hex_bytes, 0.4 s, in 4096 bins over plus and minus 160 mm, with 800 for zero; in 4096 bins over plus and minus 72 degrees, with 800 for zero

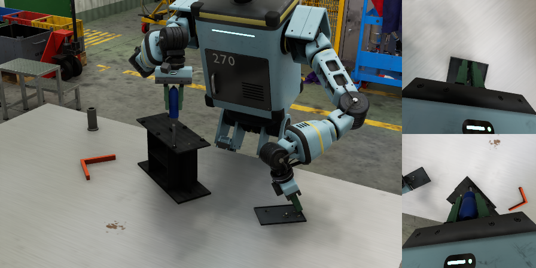R -80 630 1549, -1 99 -14, -100 0 1, 29. L 317 938 1461, 43 90 6, 15 0 -99, 10. Base. Camera 966, 0 42 91, 100 -1 0

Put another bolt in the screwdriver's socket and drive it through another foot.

7FE80080A800800800FF0800800800800800800E92800800800
